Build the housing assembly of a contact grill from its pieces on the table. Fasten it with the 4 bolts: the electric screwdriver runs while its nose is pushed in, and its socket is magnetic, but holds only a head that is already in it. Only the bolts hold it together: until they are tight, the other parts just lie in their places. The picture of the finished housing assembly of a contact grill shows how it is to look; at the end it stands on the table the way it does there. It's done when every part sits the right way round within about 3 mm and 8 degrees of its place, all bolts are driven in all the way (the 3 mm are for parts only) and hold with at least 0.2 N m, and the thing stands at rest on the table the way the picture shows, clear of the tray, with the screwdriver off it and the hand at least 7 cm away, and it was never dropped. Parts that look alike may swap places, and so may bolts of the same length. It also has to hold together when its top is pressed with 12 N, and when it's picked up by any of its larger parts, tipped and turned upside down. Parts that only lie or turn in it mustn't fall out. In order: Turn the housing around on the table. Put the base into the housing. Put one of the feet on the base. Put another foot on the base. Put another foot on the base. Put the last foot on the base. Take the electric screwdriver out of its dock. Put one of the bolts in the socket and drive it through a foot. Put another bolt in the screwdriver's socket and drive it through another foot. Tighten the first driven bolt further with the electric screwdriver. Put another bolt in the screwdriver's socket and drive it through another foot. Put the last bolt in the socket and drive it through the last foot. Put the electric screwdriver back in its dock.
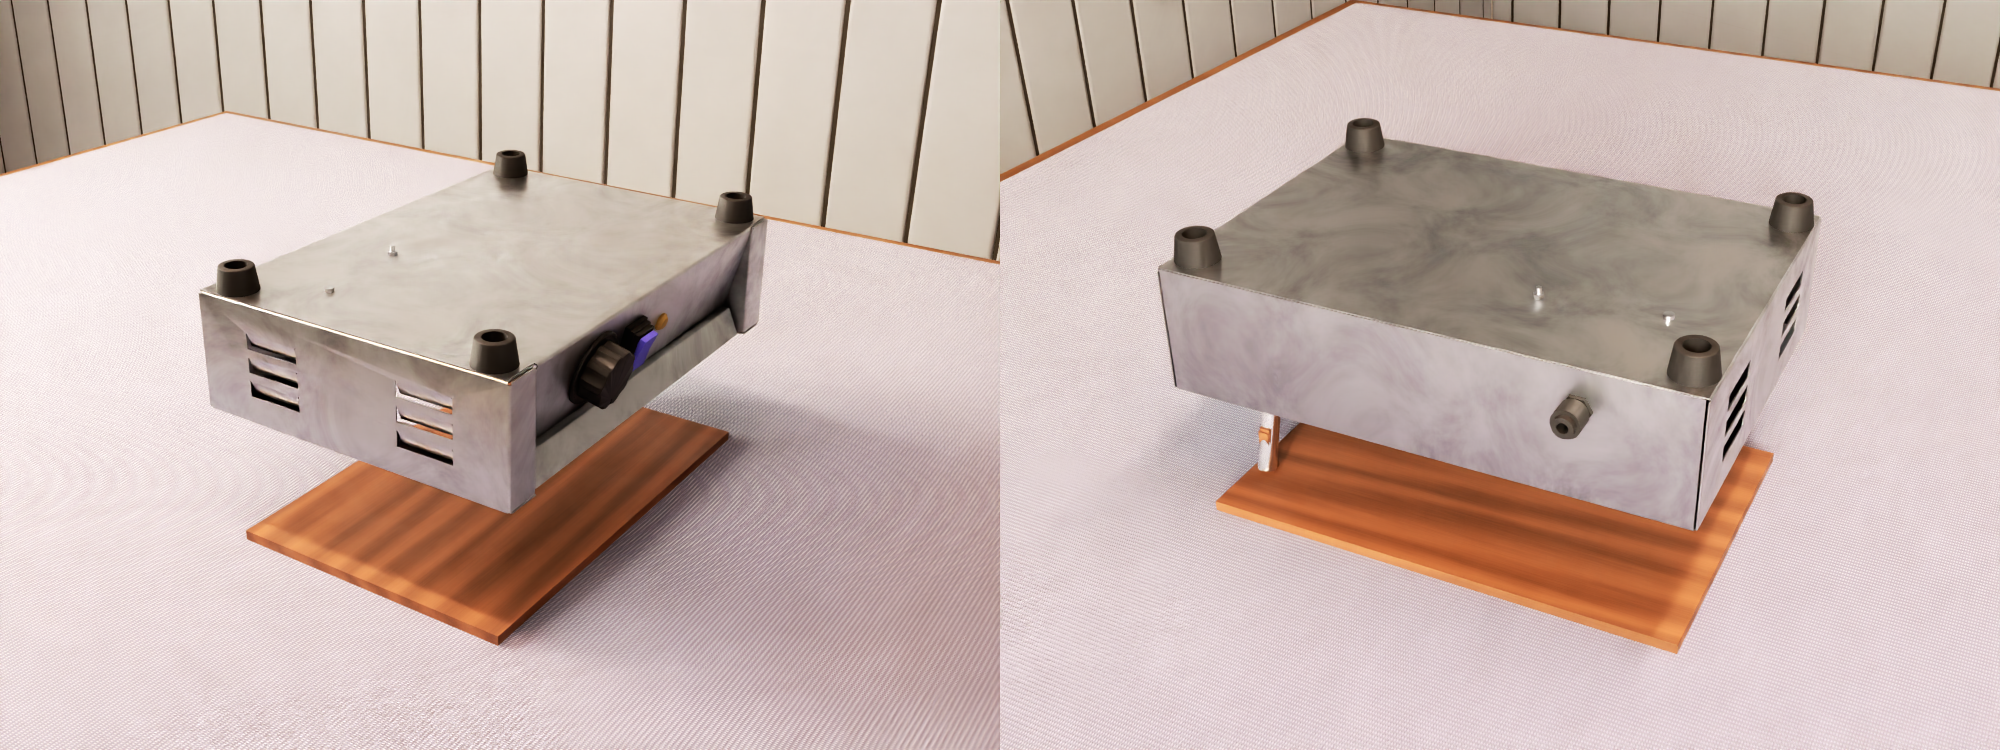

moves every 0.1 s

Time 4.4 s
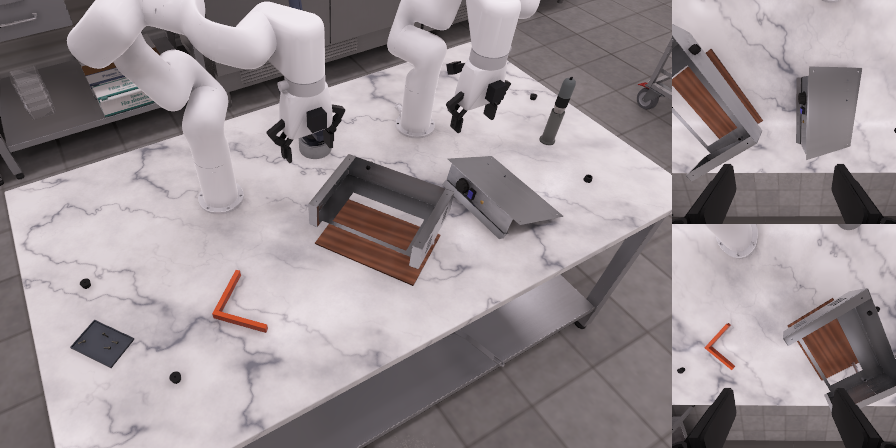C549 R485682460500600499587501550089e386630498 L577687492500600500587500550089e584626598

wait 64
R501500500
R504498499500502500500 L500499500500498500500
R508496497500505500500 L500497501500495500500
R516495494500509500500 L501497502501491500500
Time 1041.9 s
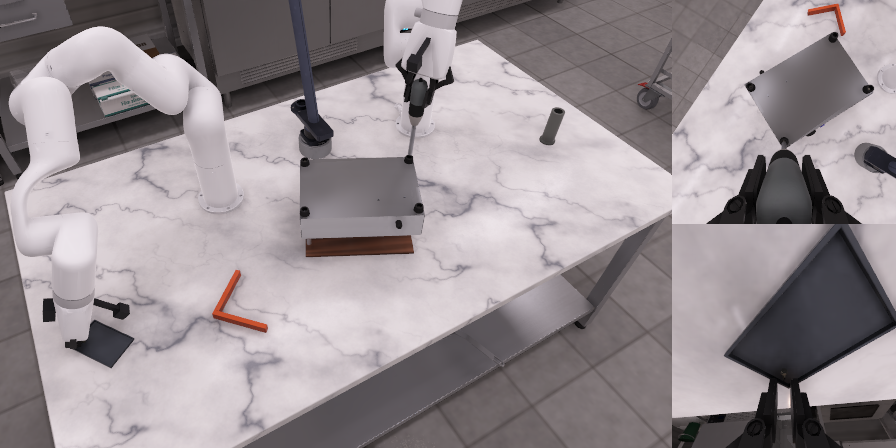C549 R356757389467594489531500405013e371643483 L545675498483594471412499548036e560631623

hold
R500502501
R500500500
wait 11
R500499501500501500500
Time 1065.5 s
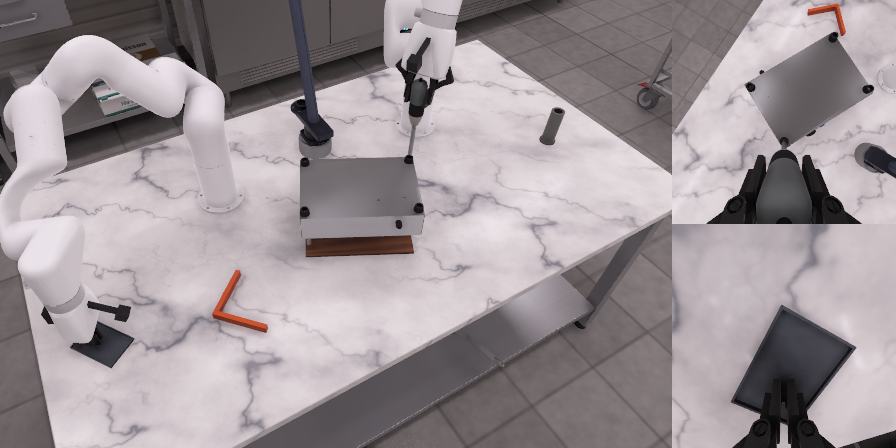C549 R366759391500600500508500400006e363650486 L545675498483594471412499548036e560631622

R508501500
R506502500
R505501500
R503501501500500500507
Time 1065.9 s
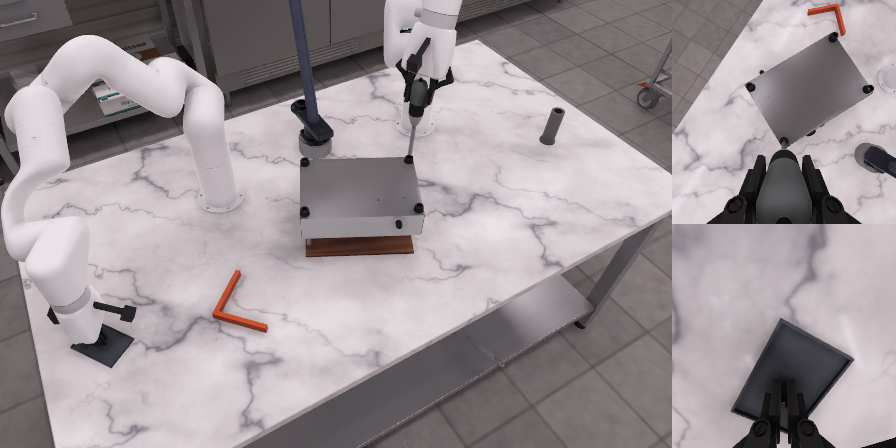C549 R369759391499600500508500400006e364650485 L545675498483594471412499548036e560631622

R502501501
hold
hold
hold
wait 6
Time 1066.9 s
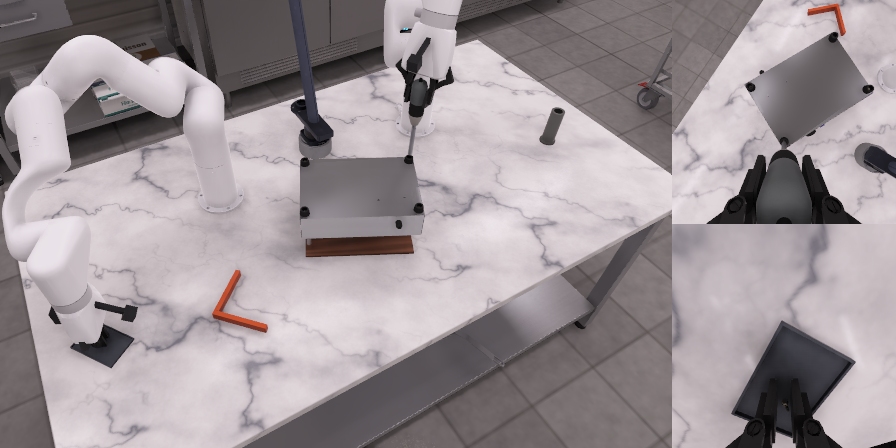C549 R369759391500600500508500400013e364650485 L545675498483594471412499548036e560631622

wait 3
R500499500
R501497500
R501494501
R500492501500499501500
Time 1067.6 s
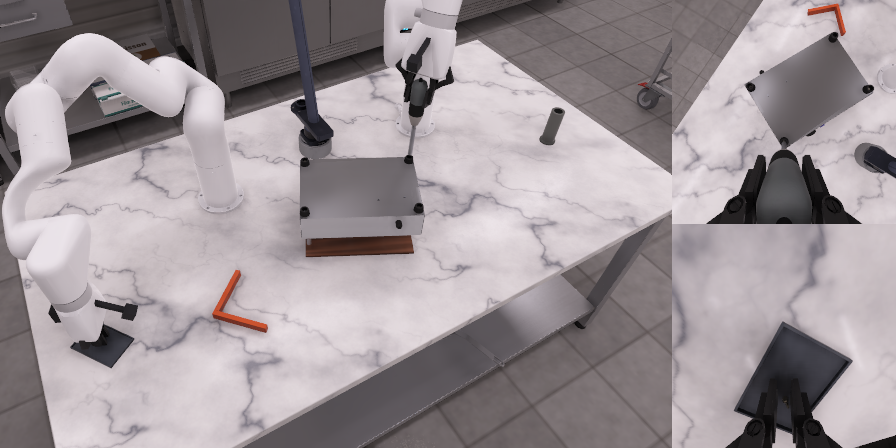C549 R369758391499600500508500400013e364649486 L545675498483594471412499548036e560631622

R498490500500499503500
R496482499499498506500
R493474500499498509500
R491469498499497511500
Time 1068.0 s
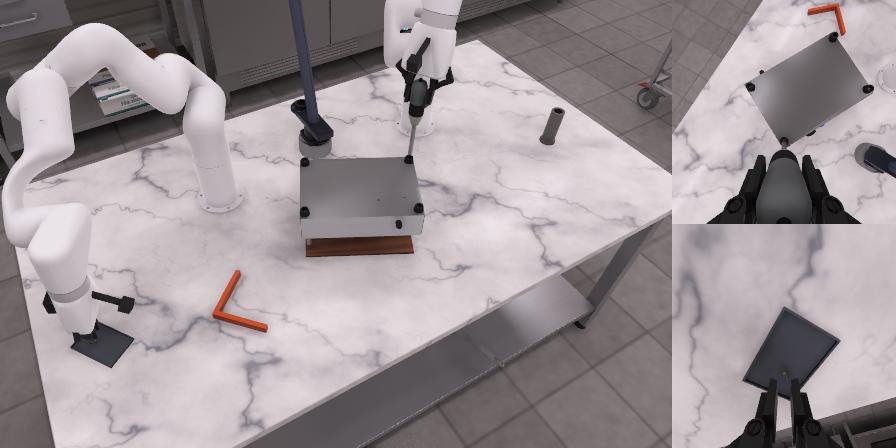C549 R367750391491600498510499401013e368644488 L545675498483594471412499548036e560631622

R492473499500496512500
R489484498499496512500
R492499498499496511500
R494515501499497510500
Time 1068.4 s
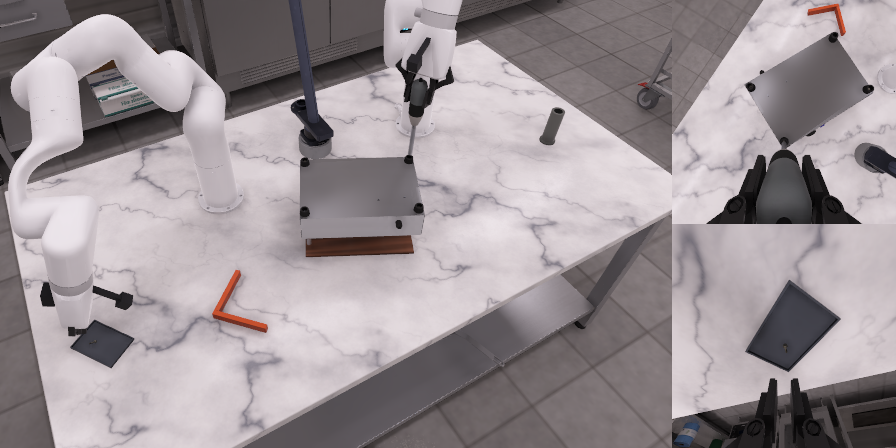C549 R363744390473596496517500401013e375638488 L545675498483594471412499548036e560631622

R497520499498498508500
R498518501499499505500
R499511500499499503500
R500505499
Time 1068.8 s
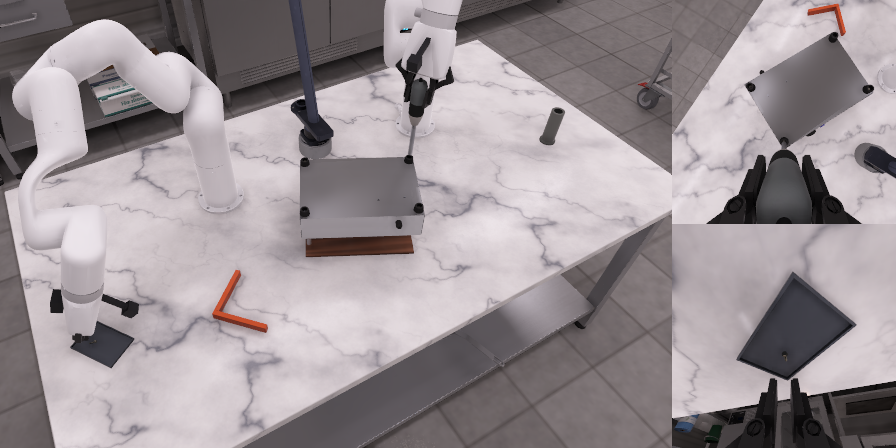C549 R362750390466594493519500402013e375640485 L545675498483594471412499548036e560631623

hold
hold
R500500500
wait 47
R500501499500495500500
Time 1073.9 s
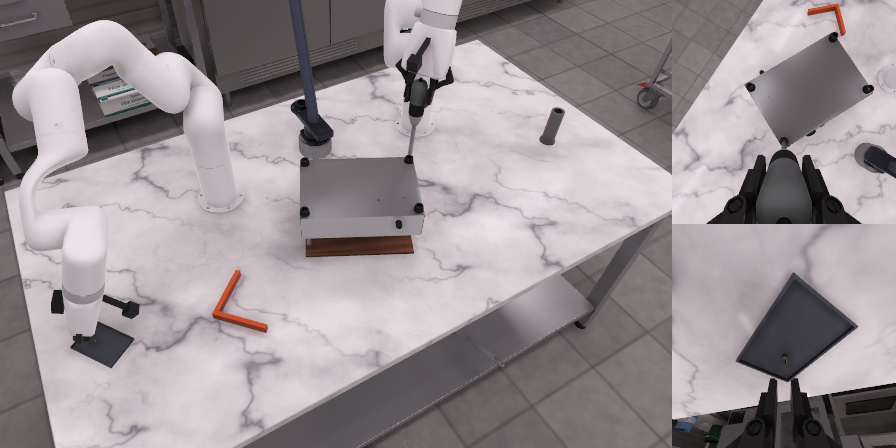C549 R363751390466594493519500402013e374640484 L545675498483594471412499548036e560631622

R500503498500490500500e500500501
R499505499500492500500
R500505499500496500500
R500506499
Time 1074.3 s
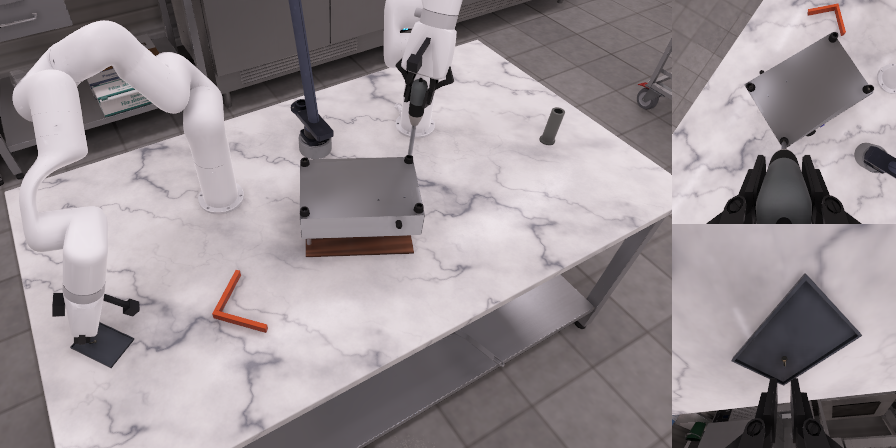C549 R362753390467594490529500404013e374640484 L545675498483594471412499548036e560631622

R499505499
R499505499
R499506500
R501505500
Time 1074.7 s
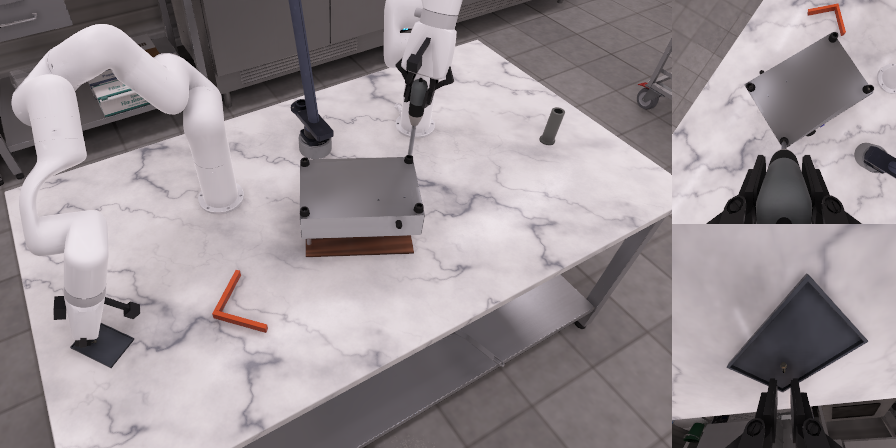C549 R362755389467594490529500404013e372642483 L545675498483594471412499548036e560631623

R500504500
R501504499
R500505500
R500504501
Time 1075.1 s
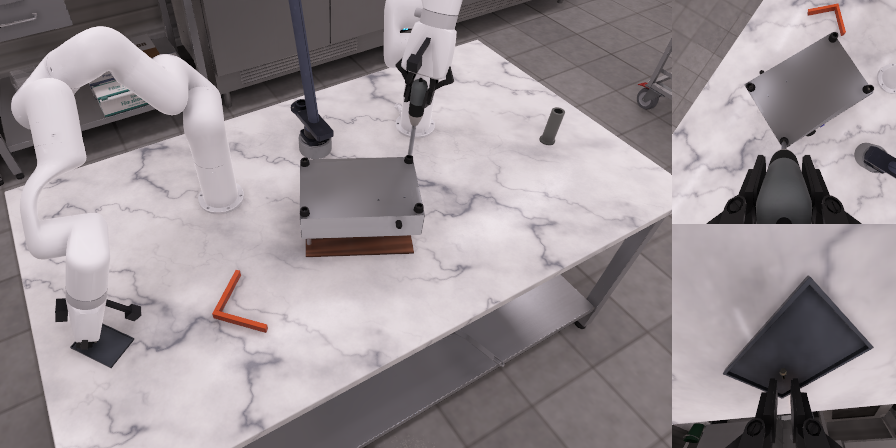C549 R362757389467594490529500404013e372643482 L545675498483594471412499548036e560631623

R500503501
R500502500
R500502500
R499502500
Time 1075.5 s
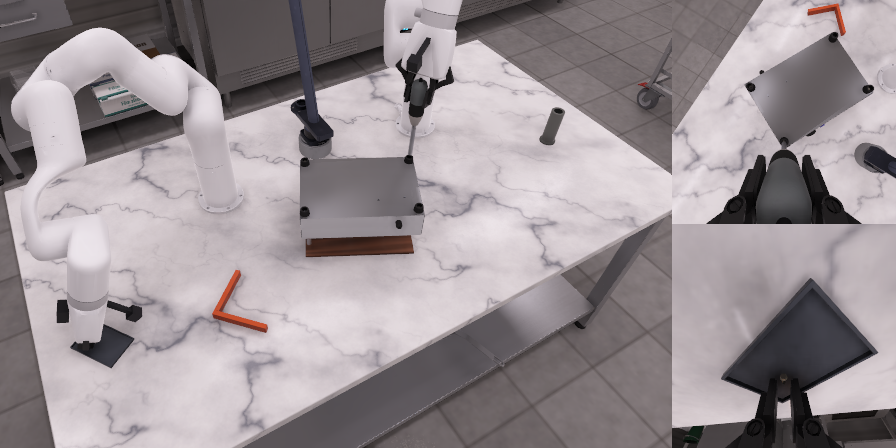C549 R362758389467594490529500404013e371643482 L545675498483594471412499548036e560631622

hold
R500500500
hold
hold
hold
R500500500
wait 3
R499500500
R499501500
hold
R500502501500500500487
hold
hold
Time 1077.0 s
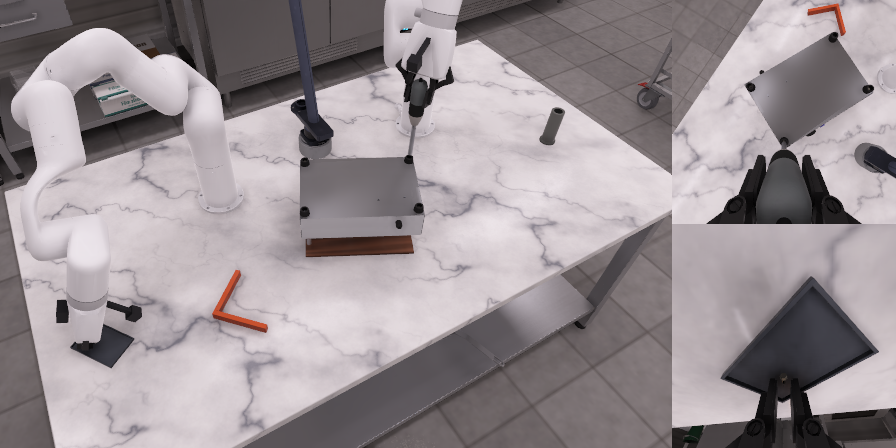C549 R362758389467594490529500404011e371643482 L545675498483594471412499548036e560631622

R500502500
hold
hold
hold
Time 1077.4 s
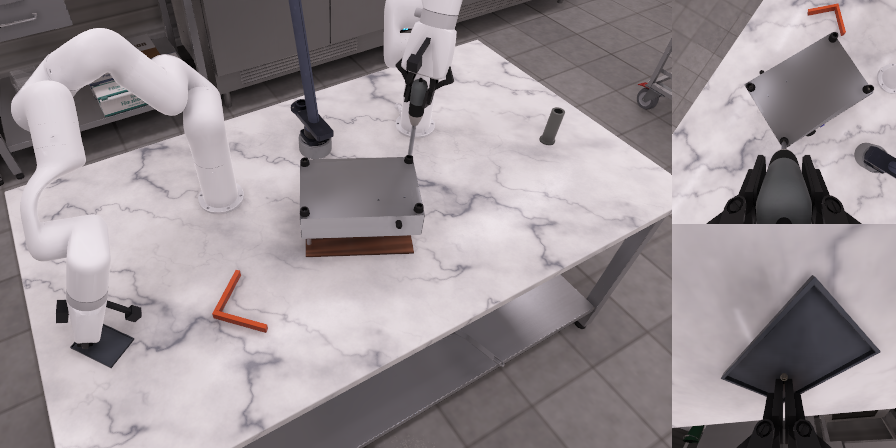C549 R362758389467594490529500404002e371643482 L545675498483594471412499548036e560631622

hold
hold
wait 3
Re484513507
hold
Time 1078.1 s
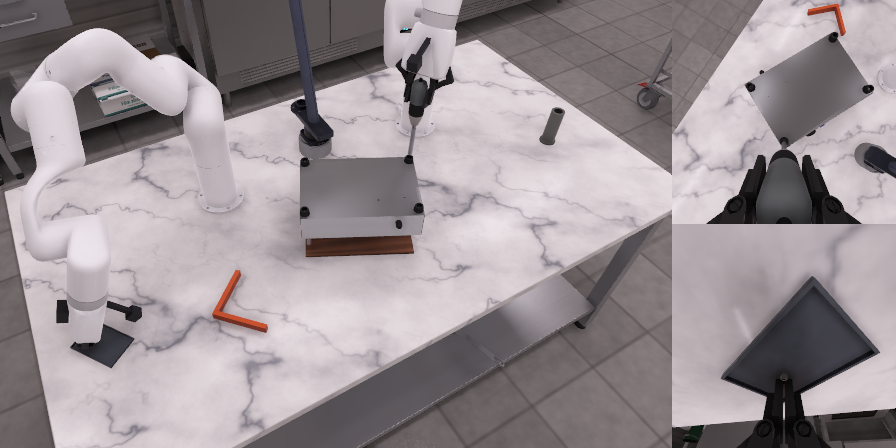C549 R362758389467594490529500404002e368645483 L545675498483594471412499548036e560631622

R499501501
hold
R500501500
hold
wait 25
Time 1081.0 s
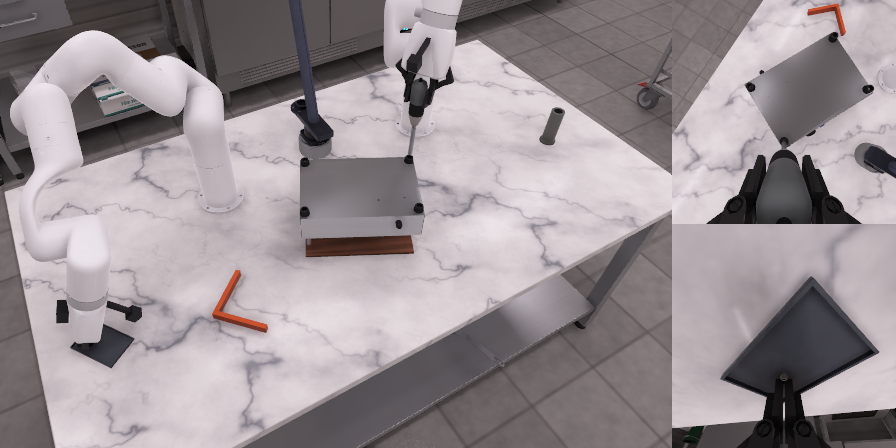C549 R362758389467594490529500404002e367646484 L545675498483594471412499548036e560631622

R501498501 L499498499500499500500
R504494502501499499500 L498497496500497500500
R509486502501498496500 L495494492500494500500
R515478504502498493500 L492491488500491500500
